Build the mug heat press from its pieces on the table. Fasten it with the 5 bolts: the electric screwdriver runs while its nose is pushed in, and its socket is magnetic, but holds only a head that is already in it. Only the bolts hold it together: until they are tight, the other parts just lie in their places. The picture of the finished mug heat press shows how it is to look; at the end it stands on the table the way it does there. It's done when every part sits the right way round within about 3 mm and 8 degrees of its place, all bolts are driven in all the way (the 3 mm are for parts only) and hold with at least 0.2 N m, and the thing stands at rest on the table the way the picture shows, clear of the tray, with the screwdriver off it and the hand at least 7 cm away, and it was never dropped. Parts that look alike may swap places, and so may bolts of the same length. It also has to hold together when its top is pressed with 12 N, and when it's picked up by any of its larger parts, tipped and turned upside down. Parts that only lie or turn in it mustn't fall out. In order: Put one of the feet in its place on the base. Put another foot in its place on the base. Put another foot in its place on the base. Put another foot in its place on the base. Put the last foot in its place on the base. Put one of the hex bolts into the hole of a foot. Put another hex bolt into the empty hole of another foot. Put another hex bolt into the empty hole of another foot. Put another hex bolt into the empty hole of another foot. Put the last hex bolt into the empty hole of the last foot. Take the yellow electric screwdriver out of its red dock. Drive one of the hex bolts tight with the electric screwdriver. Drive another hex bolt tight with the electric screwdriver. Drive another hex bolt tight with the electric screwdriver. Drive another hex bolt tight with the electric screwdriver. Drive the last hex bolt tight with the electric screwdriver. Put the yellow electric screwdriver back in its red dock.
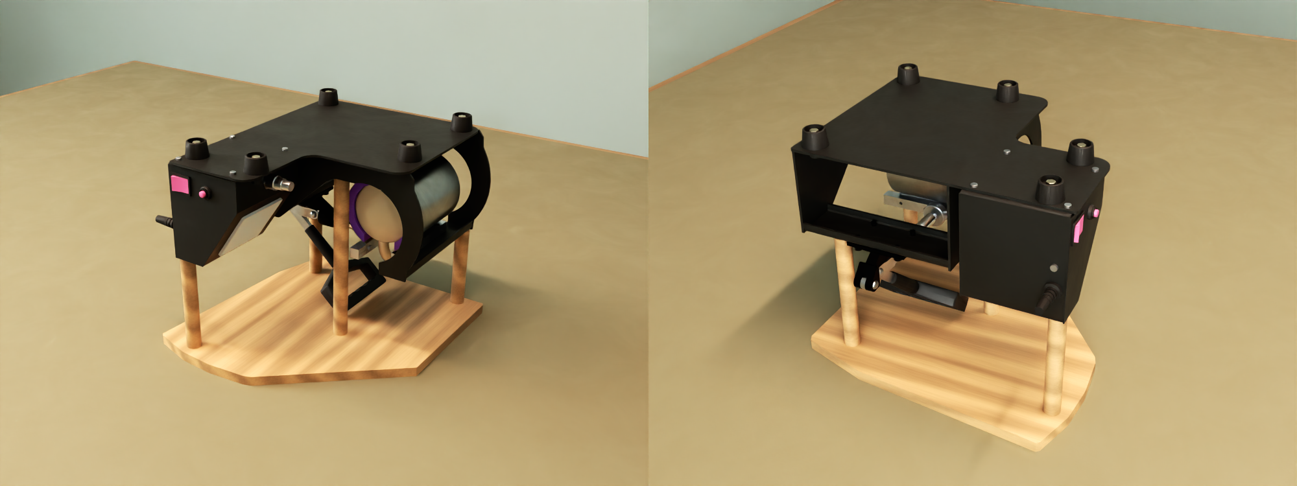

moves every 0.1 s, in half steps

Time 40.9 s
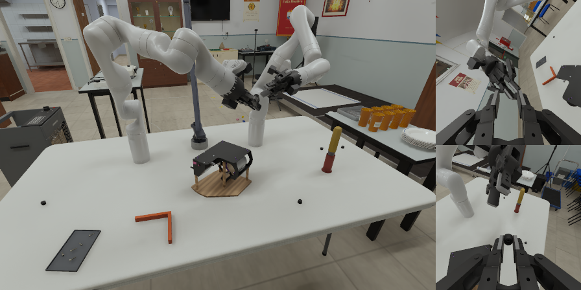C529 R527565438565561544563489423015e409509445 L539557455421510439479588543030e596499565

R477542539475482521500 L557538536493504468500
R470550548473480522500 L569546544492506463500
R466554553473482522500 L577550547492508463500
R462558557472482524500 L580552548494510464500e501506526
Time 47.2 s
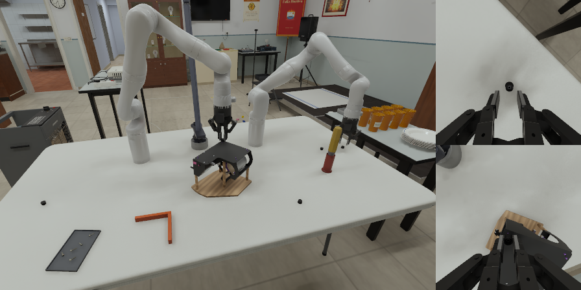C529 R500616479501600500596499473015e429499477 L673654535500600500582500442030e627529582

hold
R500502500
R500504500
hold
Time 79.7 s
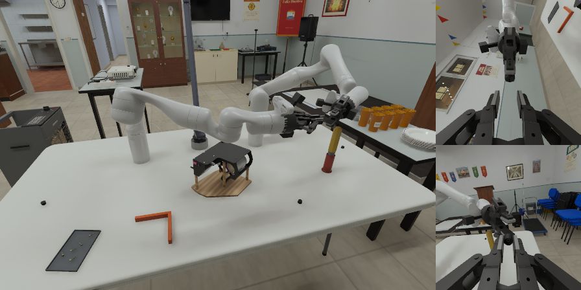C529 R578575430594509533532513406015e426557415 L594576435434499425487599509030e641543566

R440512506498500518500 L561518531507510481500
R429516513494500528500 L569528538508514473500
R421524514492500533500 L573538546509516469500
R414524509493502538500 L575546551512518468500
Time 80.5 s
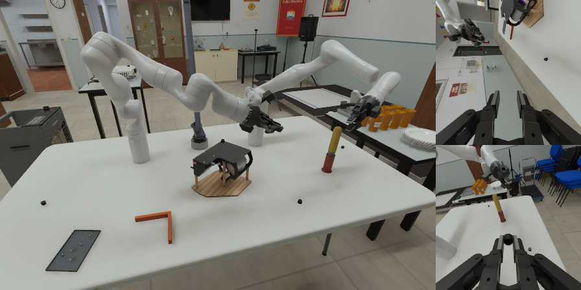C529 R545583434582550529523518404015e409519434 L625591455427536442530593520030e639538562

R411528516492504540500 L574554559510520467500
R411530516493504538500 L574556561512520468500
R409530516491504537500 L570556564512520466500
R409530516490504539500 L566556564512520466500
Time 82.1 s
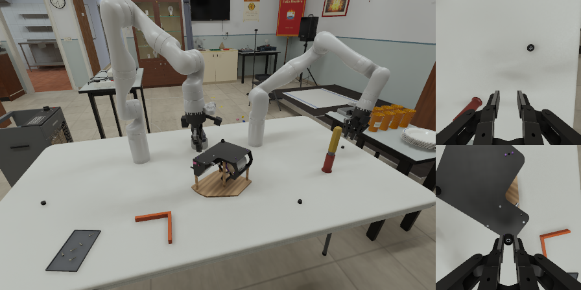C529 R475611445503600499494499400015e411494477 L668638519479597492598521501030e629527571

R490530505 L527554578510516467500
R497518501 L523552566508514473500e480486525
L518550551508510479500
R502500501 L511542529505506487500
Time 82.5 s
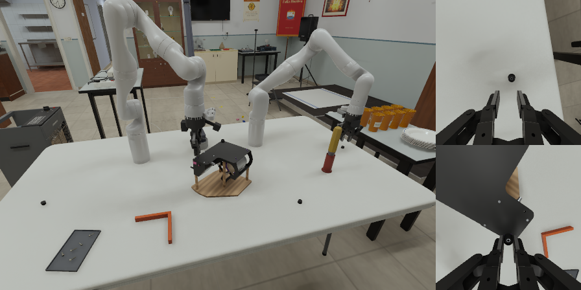C529 R474615445500600498494498400015e413494476 L673649534497600500600503492030e626525576

L505530510
L502516501
L499508497
hold
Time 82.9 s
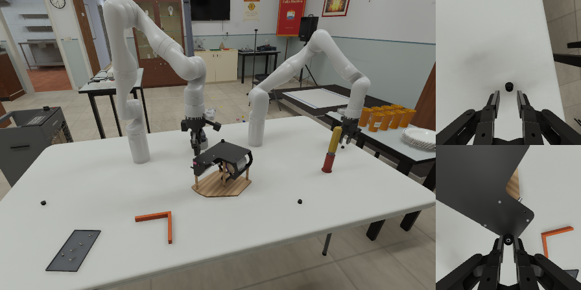C529 R474615445500600498494498400015e413494476 L674654535500600500600500491030e627525576

hold
hold
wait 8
R500504500
R499508502
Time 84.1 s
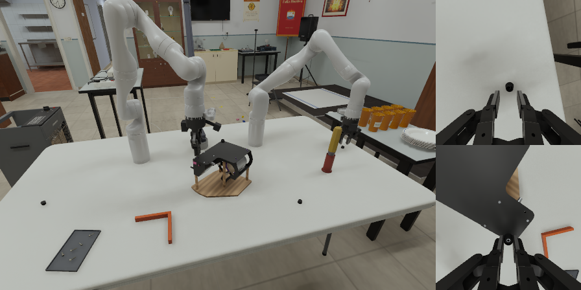C529 R474615445500600498494498400015e413494476 L674654535500600500600500491030e627525576

R499508502
R500504500
R500502500
hold
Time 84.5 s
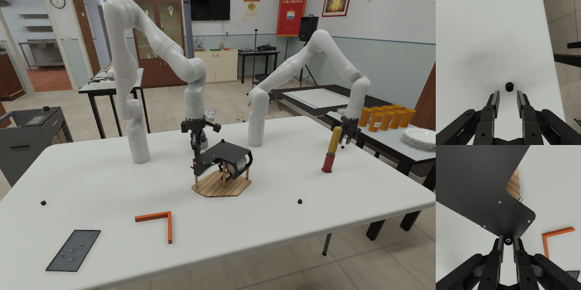C529 R474616445500600498494498400015e413495475 L674654535500600500600500491030e627525576

hold
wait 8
R500500500498500499500
hold
R500502500498500499500
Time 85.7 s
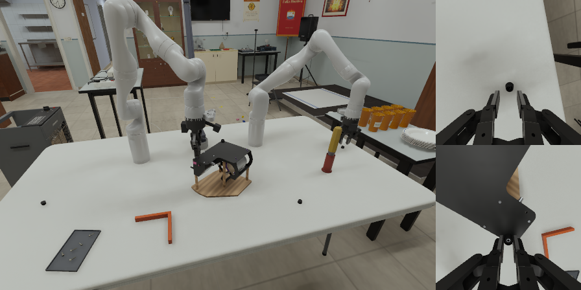C529 R474616445500600497494497400015e413495476 L674654535500600500600500491030e627525576

hold
R500504500
R500504500
R500504500
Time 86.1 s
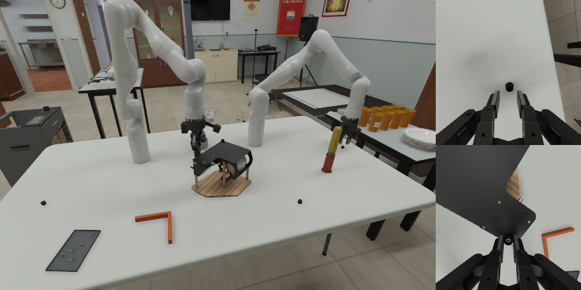C529 R474617445500600497494497400015e413495476 L674654535500600500600500491030e627525576

R500504500
R500504500
R500504500
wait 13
R500500500
R500500500500500500515
hold
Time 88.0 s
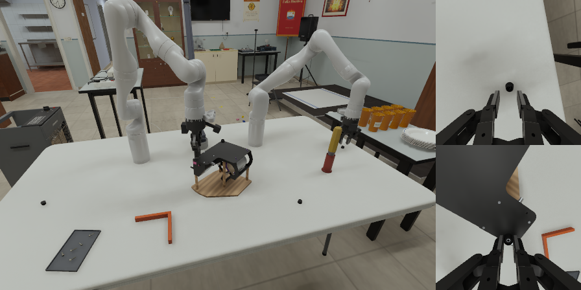C529 R474617445500600497494497400016e413495476 L674654535500600500600500491030e627525576

hold
hold
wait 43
L502504501
L501510503
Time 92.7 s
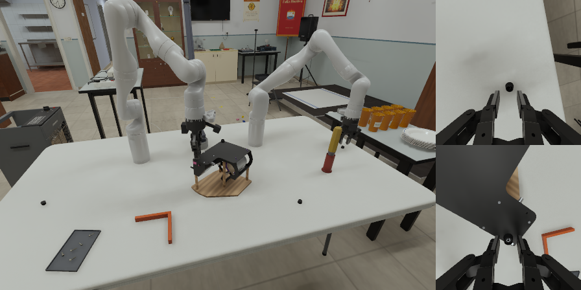C529 R474617445500600497494497400030e413495476 L674654535500600500600500491030e627526576

L501518503
L501520503
L502520501
L504516501
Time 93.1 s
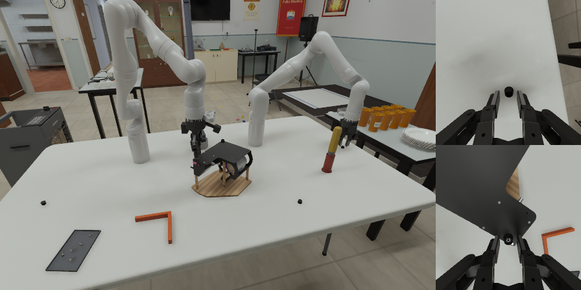C529 R474617445500600497494497400030e413495476 L674658536500600500600501491030e628528575

L502512501
L502508501501498498470
hold
hold
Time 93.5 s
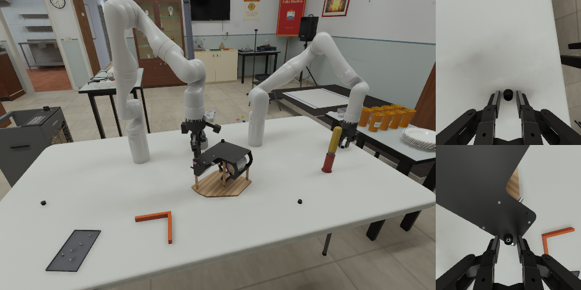C529 R474617445500600497494497400030e413495476 L675660535500600501600500492018e629529575

hold
hold
hold
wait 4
Le493480466
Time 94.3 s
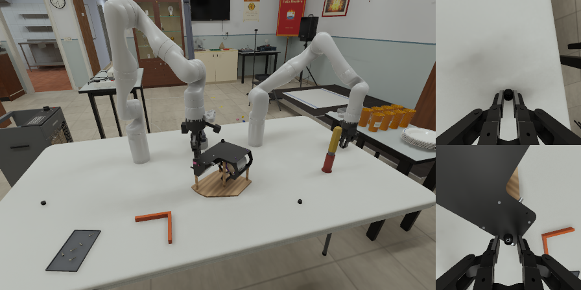C529 R474617445500600497494497400030e413495476 L675660536500600501600500492015e629528575

hold
L500500500
hold
hold
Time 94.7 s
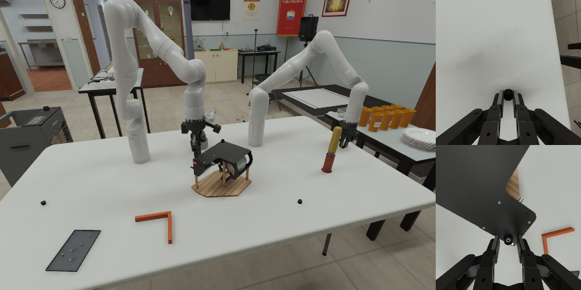C529 R474617445500600497494497400030e413495476 L675660536500600501600500492015e628526571

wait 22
R500494500 L500494500
R500486500 L498486499
R503474499 L500470500497500501500
R503464499 L498456499497502503500
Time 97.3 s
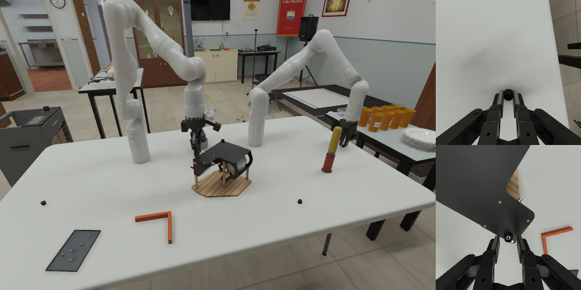C529 R474615445500600497494497400030e412494477 L674657536500600500600500492015e627524571

R511454504502506494500 L491440497493506508500
R524452511504514489500 L472436488488510515500
R545458516506520483500 L453434483484514522500
R562470523509526480500 L436434477480516527500
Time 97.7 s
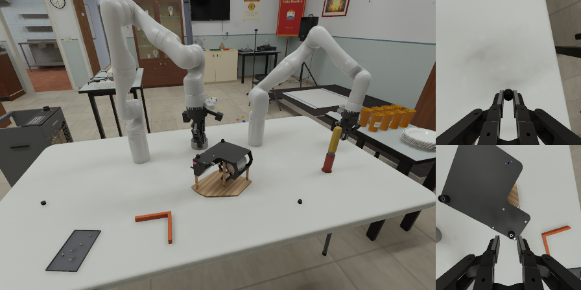C529 R479605447508600499485500401030e409492480 L669644533491599493599508485015e622521577

R576478526510528478500 L423438472478518530500
R583480530513528477500 L417440470478518532500
R585484531513528477500 L412444466478518532500
R583488530515528478500 L410446465478518530500
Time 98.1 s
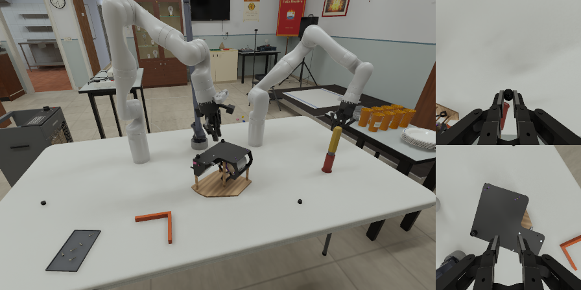C529 R496601453524597503466512407030e410493480 L652631527470593480592524470015e619521584

R582492532517526476500 L409446463478518530500
R583494530517526476500 L410444461478518532500e507518522
R585494531516526478500 L410446461478520532500
R586494532518526479500 L413446460476520532500
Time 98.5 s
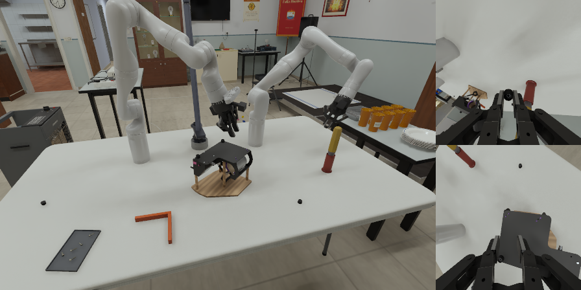C529 R513599460539592509452529417030e414494478 L634619519449581472581536454015e619523588

R587492530519526477500 L414446456476518530500
R585492529521526478500 L415446454478518530500
R586494533523524478500 L417446448478518530500
R586494532523524478500 L419446441478518530500
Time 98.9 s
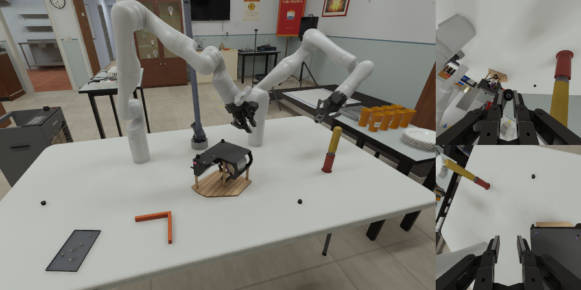C529 R531597466554583513443548433030e420497475 L616607510430564469566542438015e622526588

R584494533525522479500 L426446435478518530500e545542482
R584494533525522479500 L434444429476520530500
R585494531526522482500 L444448426476518530500
R586494532527520480500 L452452423479516529500
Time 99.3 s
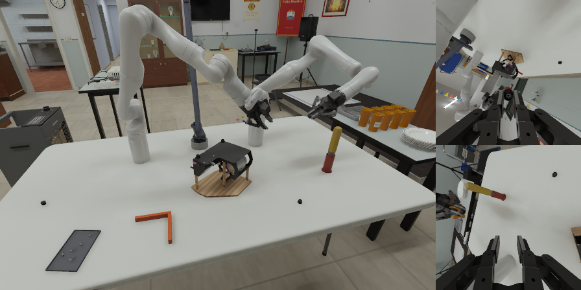C529 R549596473567572517441566453030e427501470 L602596495415543471548542423015e631535582

R586492532527518480500 L461460426483514524500
R581494529528518482500 L472468432487510519500
R574492525523514485500 L483478447491506512500
R563494521517510489500 L490486464
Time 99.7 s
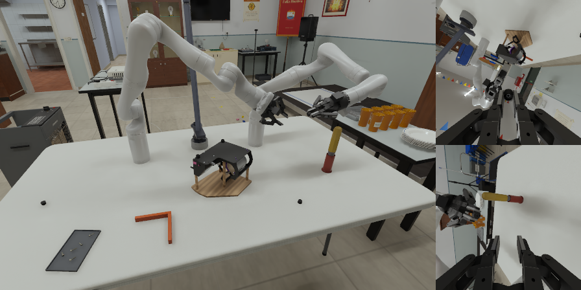C529 R566595479577560521446580473030e436508463 L595589481407528475535540416015e640542570

R545496516509506493500 L494492481
R527498512 L496496492
R512500507
R506498502
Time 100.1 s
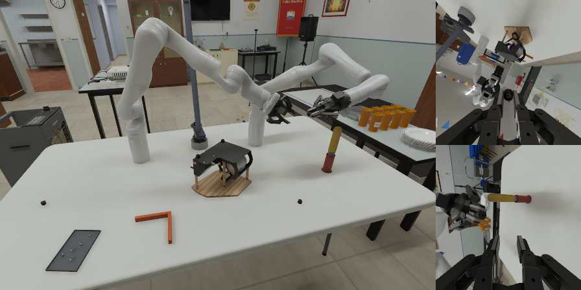C529 R573594482580557521447582478030e440511463 L594587479407528475535540415015e640542568

hold
R500500500
hold
hold
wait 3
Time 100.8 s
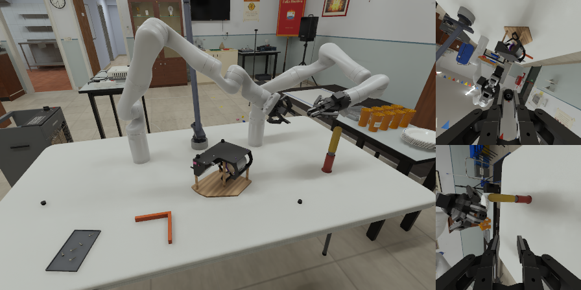C529 R573594482580557521447582478030e440511463 L595588479407528475535540415015e640542569

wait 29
R492500497 L498502499497500497500
R481498495 L492502497492502493500
R460494487 L484502496487506484500
R442488485 L477506494481510476500
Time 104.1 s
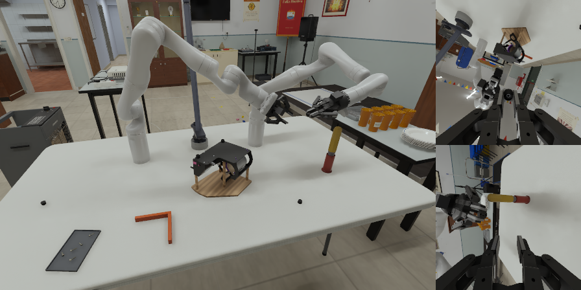C529 R569594480580557521447582478030e436510461 L593588478408532475536534413015e639540569

R423488478 L469506491478510473500
R411490476 L464508489477512470500
R403490473 L459508489477514470500
R398488476 L460510487479516471500
